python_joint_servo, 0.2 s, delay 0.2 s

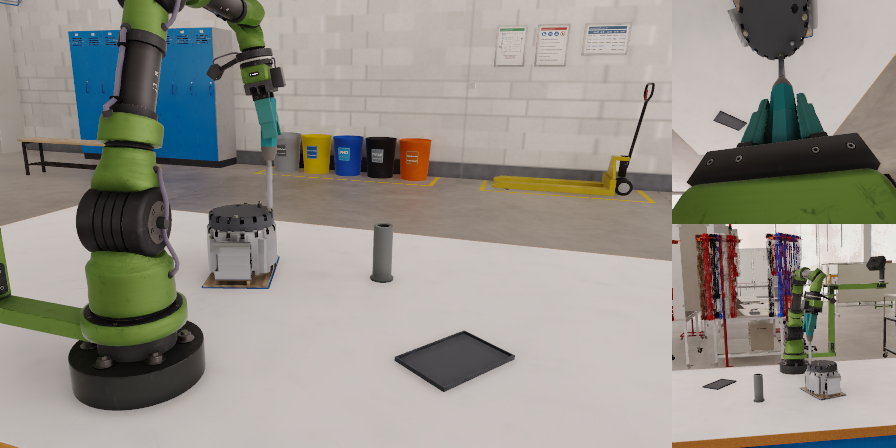R joints -11 15 -6 80 -41 101 48, 424 4 294, 4 -20 -98, 96 29 -2, 36. Camera -504 -452 383, 91 31 -26, 33 -94 1
arm.servo_j([-0.194, 0.265, -0.100, 1.399, -0.724, 1.760, 0.844])
arm.gripper.move(0.036)

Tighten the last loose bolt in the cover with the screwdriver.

arm.servo_j([-0.195, 0.265, -0.100, 1.408, -0.719, 1.749, 0.852])
arm.gripper.move(0.000)
